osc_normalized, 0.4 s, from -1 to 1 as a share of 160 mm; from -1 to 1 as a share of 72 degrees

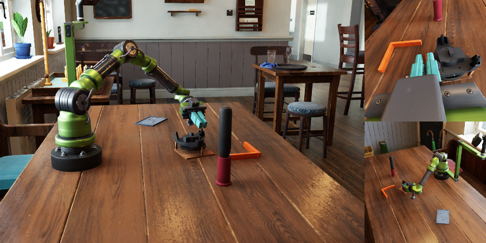R 452 111 95, 23 -91 -34, -97 -25 1, 10. Camera 201 -1313 489, 12 96 -26, 99 -12 0

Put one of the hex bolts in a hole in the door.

[-0.023, -0.002, 0.006, 0.000, 0.000, 0.000, 0.78]
